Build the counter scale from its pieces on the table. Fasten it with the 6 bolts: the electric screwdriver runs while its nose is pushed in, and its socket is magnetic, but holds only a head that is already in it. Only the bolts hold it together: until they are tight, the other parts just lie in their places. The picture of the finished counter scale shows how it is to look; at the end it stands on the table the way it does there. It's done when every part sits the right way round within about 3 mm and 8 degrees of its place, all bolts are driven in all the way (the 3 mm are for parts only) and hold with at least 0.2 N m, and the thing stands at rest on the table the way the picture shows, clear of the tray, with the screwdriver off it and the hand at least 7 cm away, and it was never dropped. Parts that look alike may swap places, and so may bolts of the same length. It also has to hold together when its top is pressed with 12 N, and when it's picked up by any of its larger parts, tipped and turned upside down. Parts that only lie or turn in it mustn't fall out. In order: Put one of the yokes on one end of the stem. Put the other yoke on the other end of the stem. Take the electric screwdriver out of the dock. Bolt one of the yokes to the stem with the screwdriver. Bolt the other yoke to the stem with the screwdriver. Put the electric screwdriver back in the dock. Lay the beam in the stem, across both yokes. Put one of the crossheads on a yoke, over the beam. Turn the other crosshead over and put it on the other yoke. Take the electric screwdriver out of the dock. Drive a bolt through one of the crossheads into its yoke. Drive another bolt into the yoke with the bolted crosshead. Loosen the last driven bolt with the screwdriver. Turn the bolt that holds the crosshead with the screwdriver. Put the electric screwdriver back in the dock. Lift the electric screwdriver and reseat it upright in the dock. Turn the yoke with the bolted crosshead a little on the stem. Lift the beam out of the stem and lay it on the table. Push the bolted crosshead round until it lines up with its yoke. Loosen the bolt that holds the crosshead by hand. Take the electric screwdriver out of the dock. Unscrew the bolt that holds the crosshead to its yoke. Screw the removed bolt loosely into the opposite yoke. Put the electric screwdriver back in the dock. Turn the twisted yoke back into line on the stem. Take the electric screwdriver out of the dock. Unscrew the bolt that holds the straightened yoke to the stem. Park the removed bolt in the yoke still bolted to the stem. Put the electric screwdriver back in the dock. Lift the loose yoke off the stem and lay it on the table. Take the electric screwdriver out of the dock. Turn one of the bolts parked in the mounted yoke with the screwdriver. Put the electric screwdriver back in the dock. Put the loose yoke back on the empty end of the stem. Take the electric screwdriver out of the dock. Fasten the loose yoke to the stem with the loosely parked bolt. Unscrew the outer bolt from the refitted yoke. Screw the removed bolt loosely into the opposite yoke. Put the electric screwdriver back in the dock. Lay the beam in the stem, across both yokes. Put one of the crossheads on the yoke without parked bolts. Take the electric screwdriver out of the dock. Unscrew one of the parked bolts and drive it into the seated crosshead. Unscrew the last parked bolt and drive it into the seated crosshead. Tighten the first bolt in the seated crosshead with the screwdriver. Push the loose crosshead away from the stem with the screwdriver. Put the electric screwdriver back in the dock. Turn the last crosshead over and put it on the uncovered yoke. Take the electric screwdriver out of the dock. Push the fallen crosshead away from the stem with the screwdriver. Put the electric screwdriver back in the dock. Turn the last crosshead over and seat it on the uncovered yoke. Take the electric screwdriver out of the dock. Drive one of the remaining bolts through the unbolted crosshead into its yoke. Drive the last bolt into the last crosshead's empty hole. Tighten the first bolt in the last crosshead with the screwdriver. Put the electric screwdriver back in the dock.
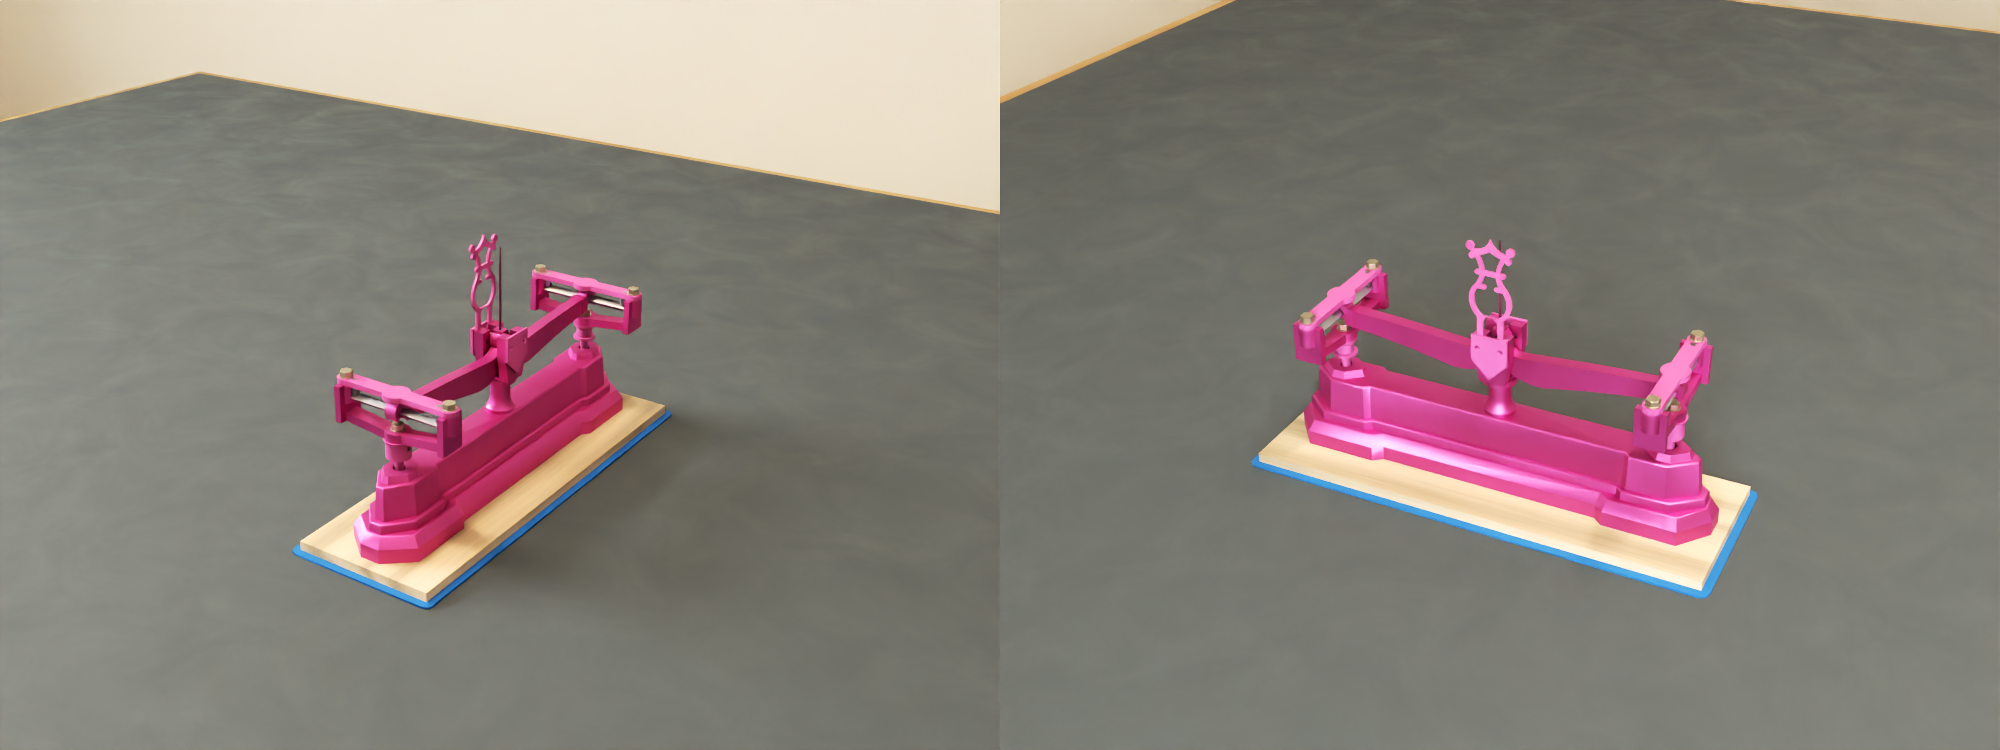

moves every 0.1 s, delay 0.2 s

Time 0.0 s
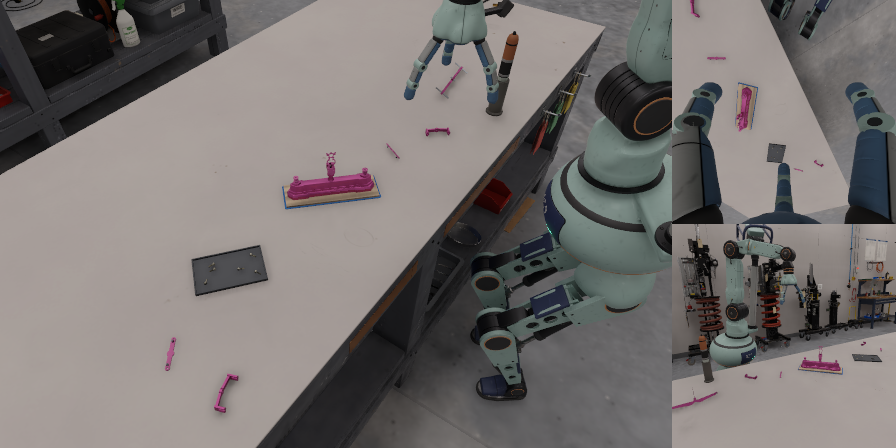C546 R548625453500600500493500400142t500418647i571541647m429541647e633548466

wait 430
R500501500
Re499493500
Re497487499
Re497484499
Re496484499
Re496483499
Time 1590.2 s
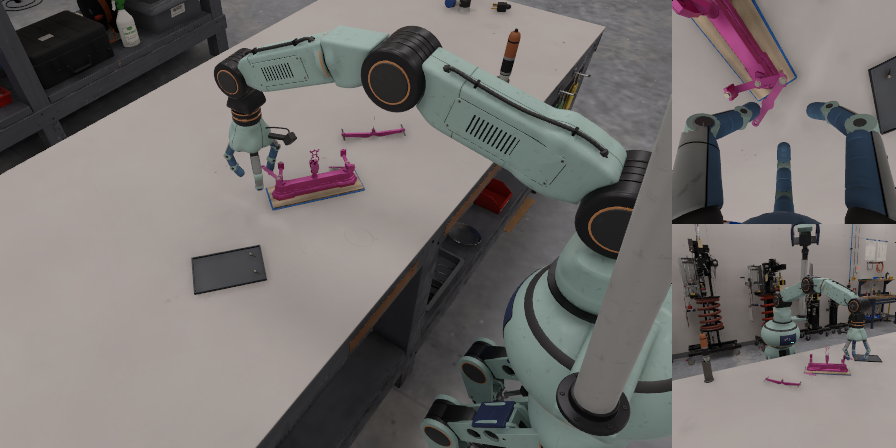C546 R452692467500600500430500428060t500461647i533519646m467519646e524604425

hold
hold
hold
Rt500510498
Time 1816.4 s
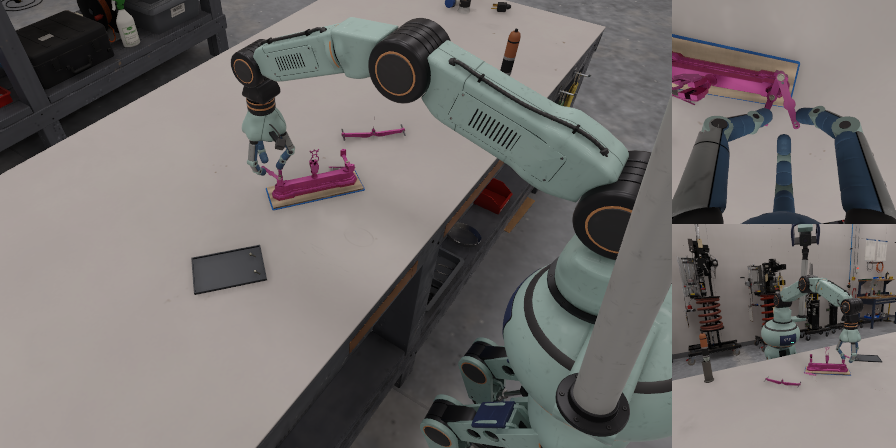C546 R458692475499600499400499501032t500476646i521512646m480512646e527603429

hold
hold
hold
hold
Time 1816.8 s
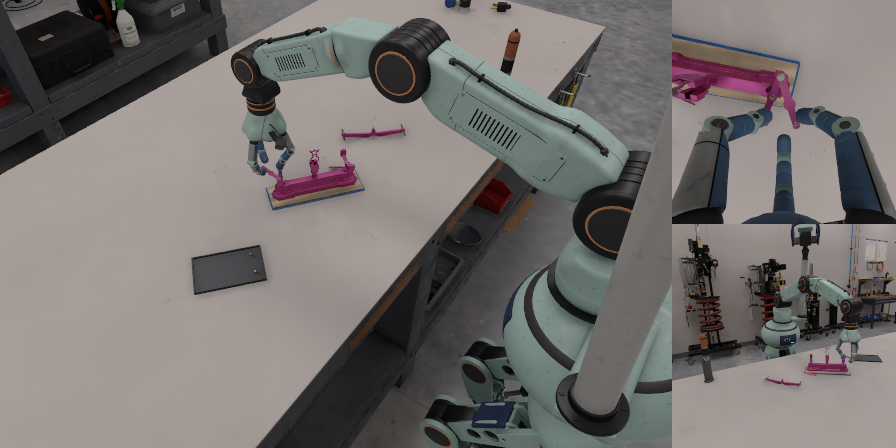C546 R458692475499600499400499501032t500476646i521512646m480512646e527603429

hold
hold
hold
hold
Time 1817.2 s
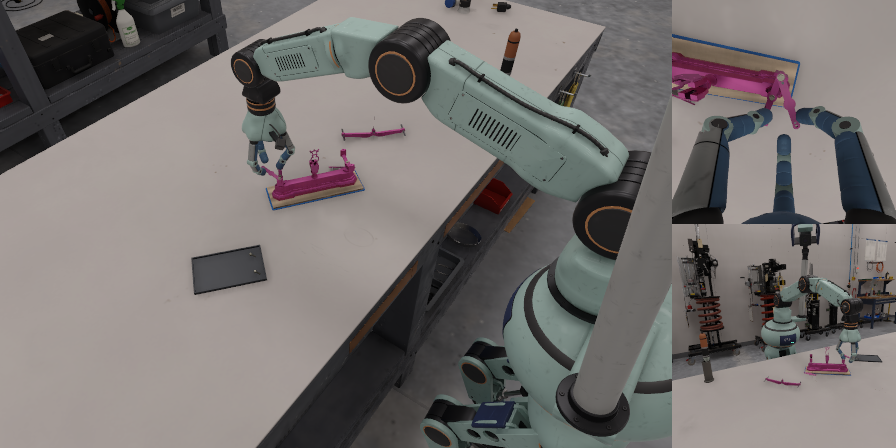C546 R458692475499600499400499501032t500476646i521512646m480512646e527603429

hold
hold
R501500502500501499500
hold
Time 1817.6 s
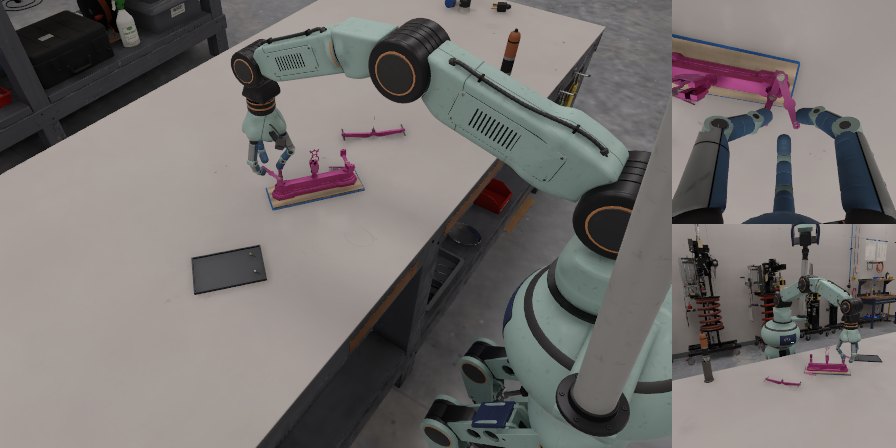C546 R458692475499600499400499501032t500476646i521512646m480512646e527603429

R502500502500501500500
R502500502501502500500i493494497
hold
R501500501500500500500i493494497
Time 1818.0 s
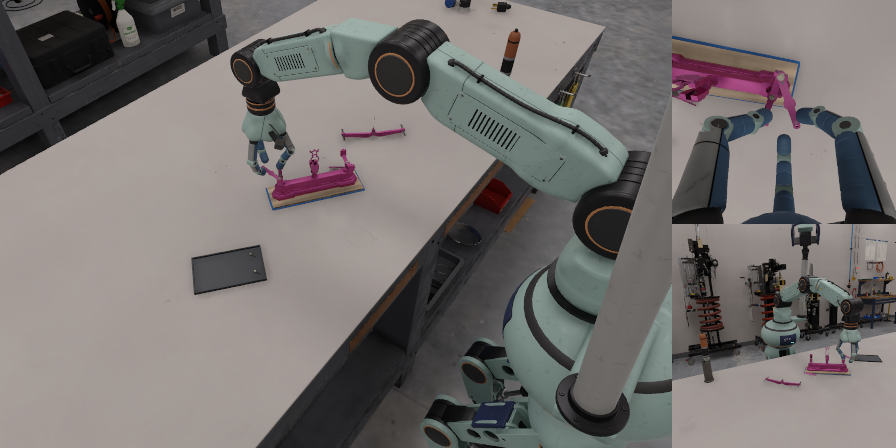C546 R458692476500600499400500503032t500476646i521512647m480512646e527603429

hold
hold
hold
Ri492494497
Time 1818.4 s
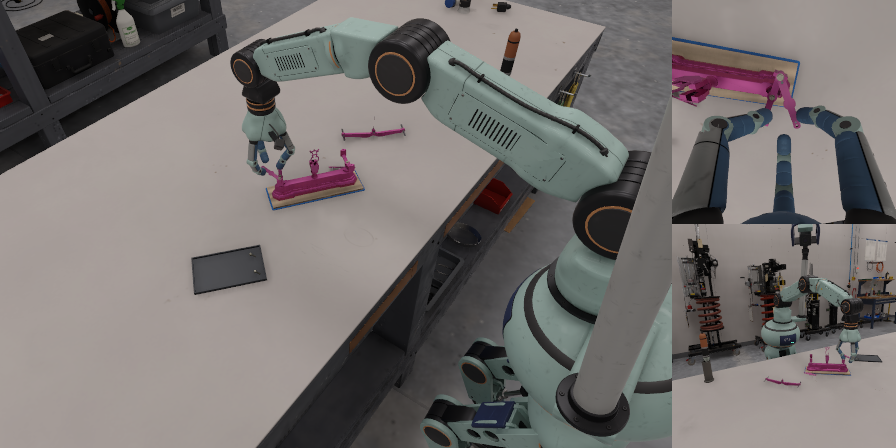C546 R458692476500600500400500504032t500476646i521512647m480512646e527603429

hold
hold
hold
hold
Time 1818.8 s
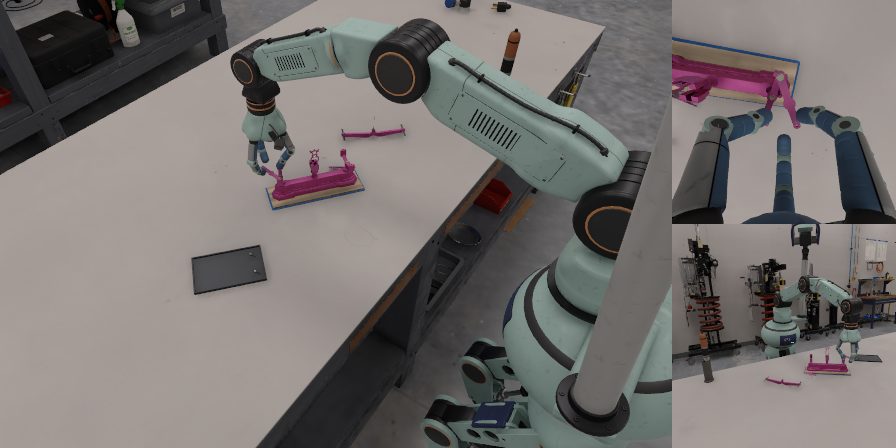C546 R458692475500600500400500504032t500476646i521512647m480512646e527603429

hold
hold
Ri492494497
hold
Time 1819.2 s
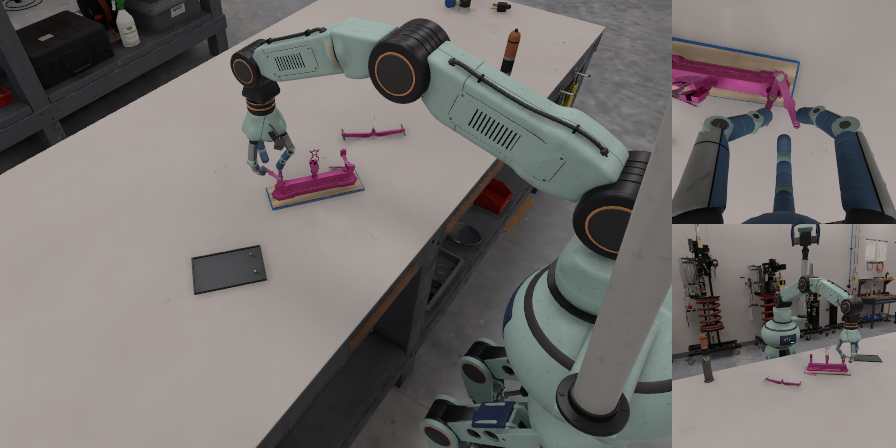C546 R458692475500600500400500504032t500476646i521512647m480512646e527603429

hold
hold
hold
hold
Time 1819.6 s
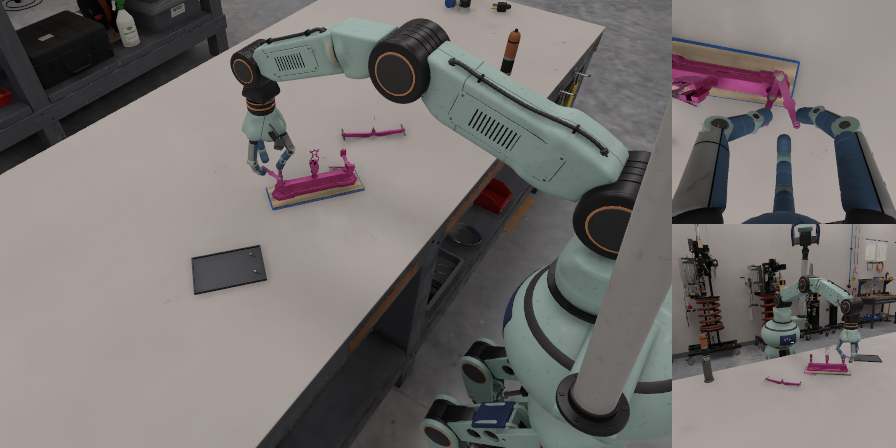C546 R458692475500600500400500504032t500476646i521512647m480512646e527603429

hold
hold
hold
hold
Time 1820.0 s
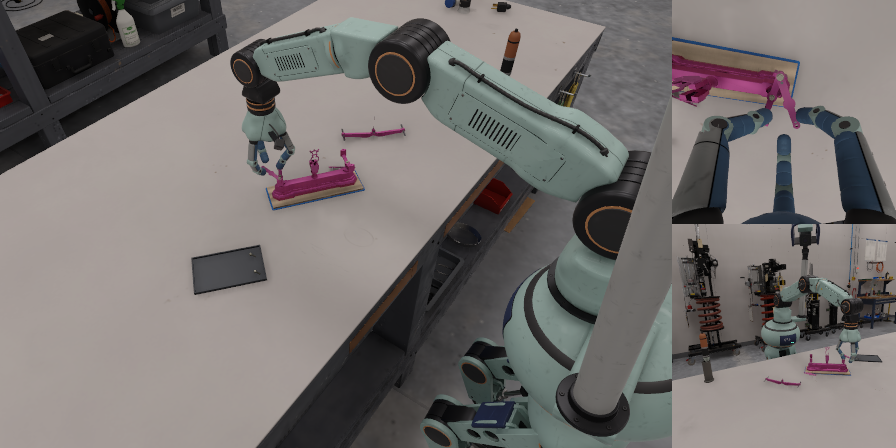C546 R458692475500600500400500504032t500476646i521512647m480512646e527603429

hold
Ri491494496
hold
hold
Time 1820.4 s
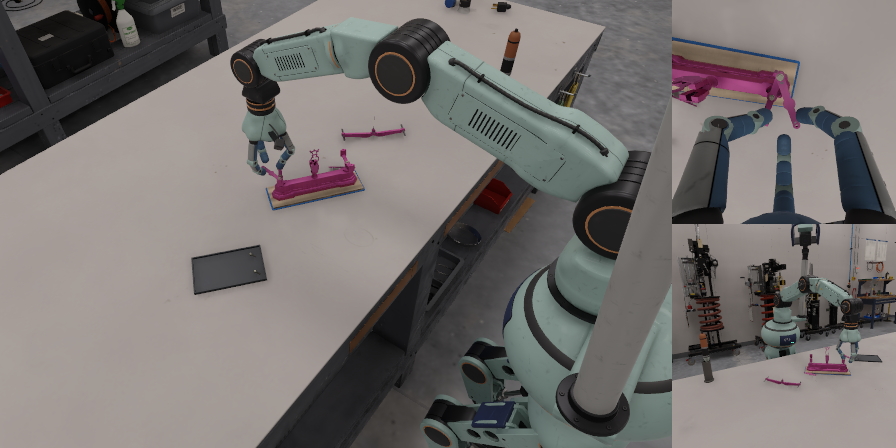C546 R458692475500600500400500504032t500476646i521512647m480512646e527603429

hold
hold
hold
hold
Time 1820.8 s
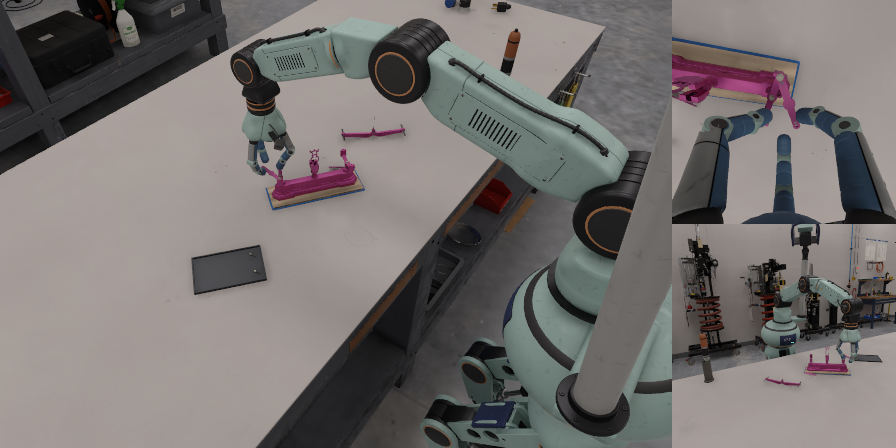C546 R458692475500600500400500504032t500476646i521512647m480512646e527603429

hold
hold
hold
Ri492495496
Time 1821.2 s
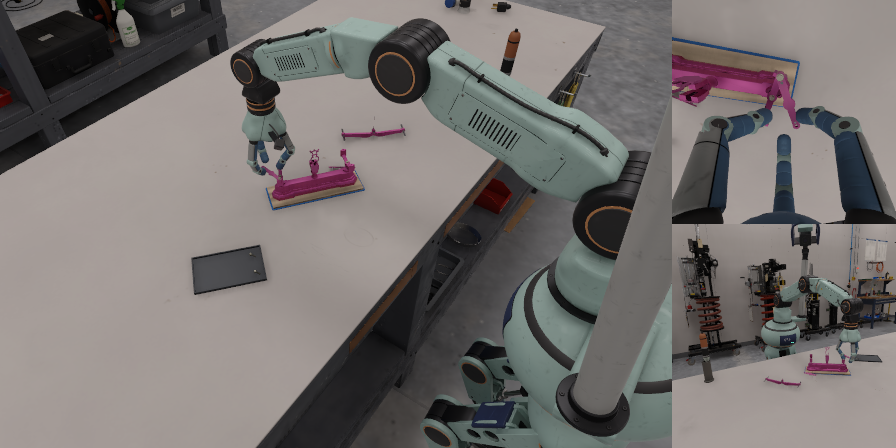C546 R458692475500600500400500504032t500476646i521512647m480512646e527603429

hold
hold
hold
hold
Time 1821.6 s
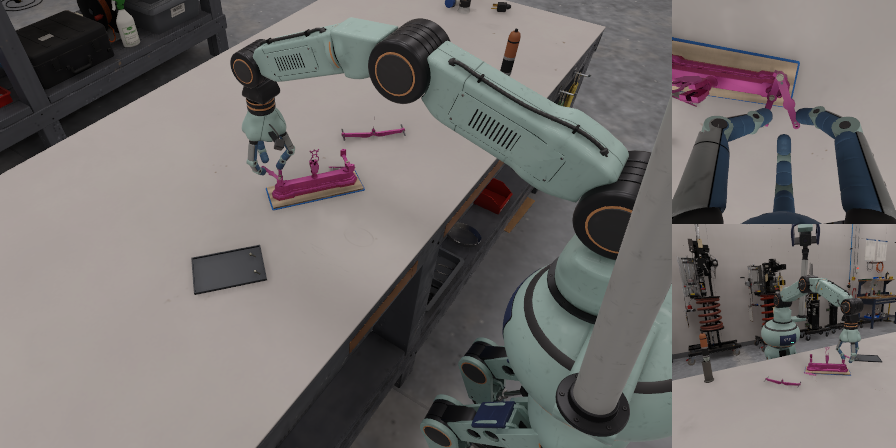C546 R458692475500600500400500504031t500476646i520512646m480512646e527603429

hold
hold
Ri493494497
hold
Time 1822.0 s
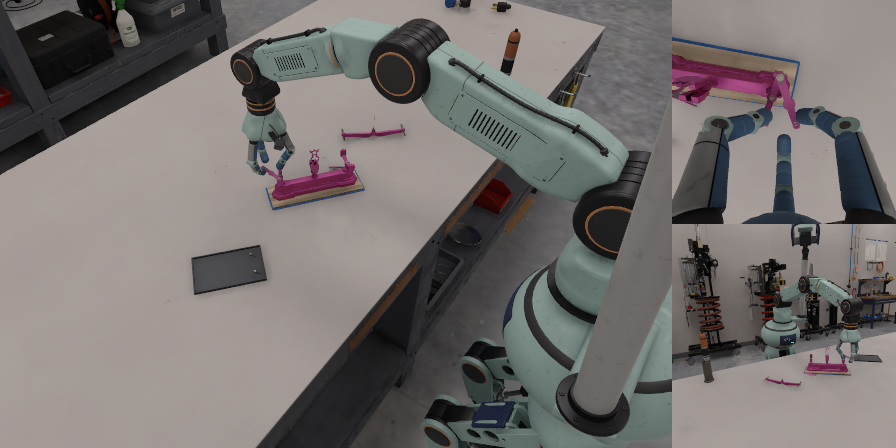C546 R458692475500600500400500504031t500476646i520512646m480512646e527603429

hold
hold
hold
hold
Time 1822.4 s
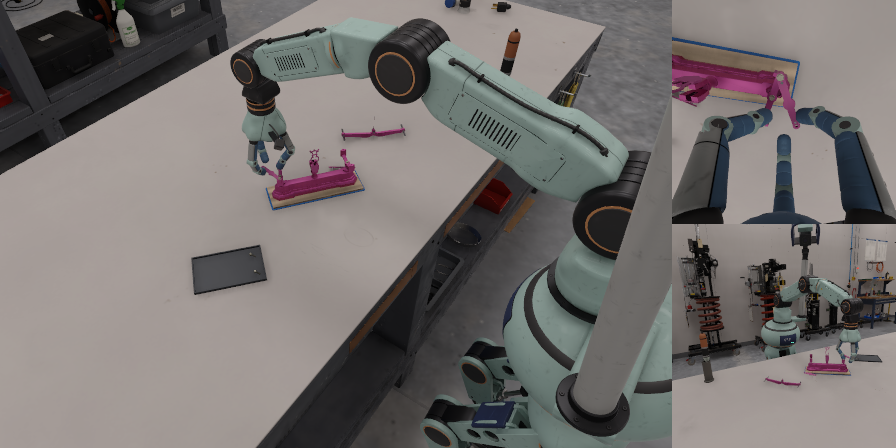C546 R458692475500600500400500504032t500476646i521512646m480512646e527603429

hold
hold
hold
hold
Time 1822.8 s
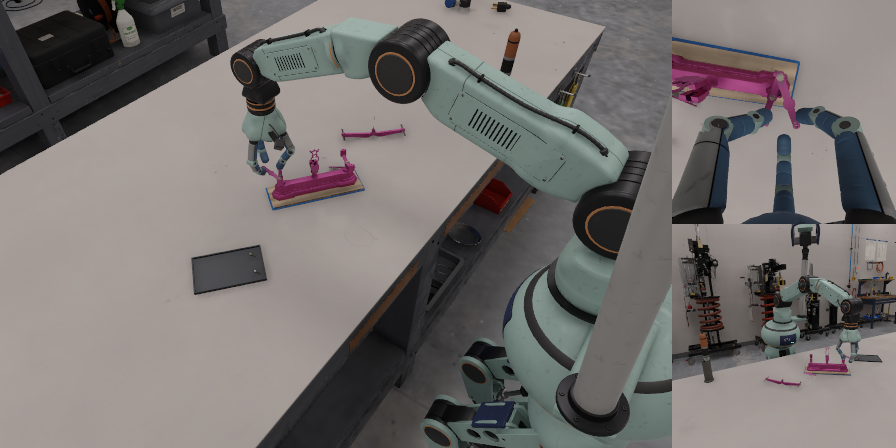C546 R458692475500600500400500504032t500476646i521512646m480512646e527603429

hold
hold
hold
hold
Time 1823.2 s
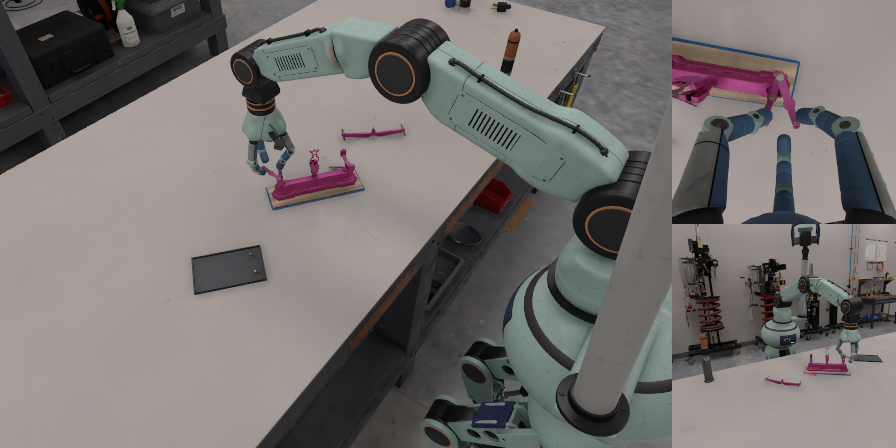C546 R458692475500600500400500504031t500476646i521512646m480512646e527603429

hold
hold
Ri493495497
hold
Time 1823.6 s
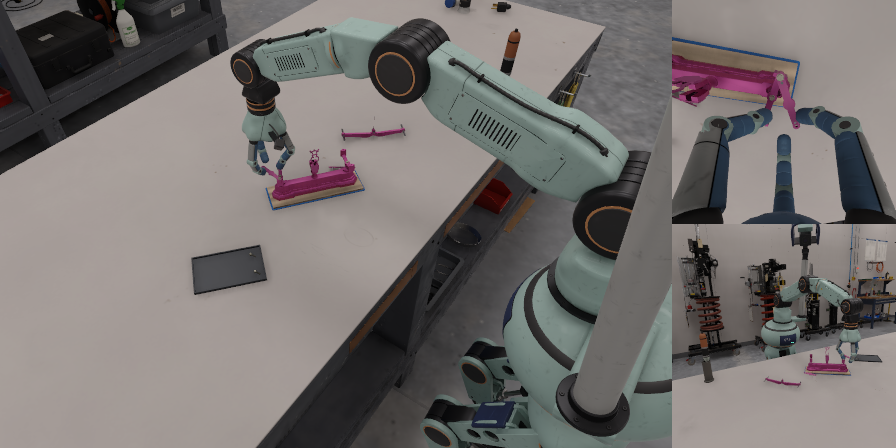C546 R458692475500600500400500504031t500476646i521512646m480512646e527603429

hold
Ri493495497
Ri493495498
hold
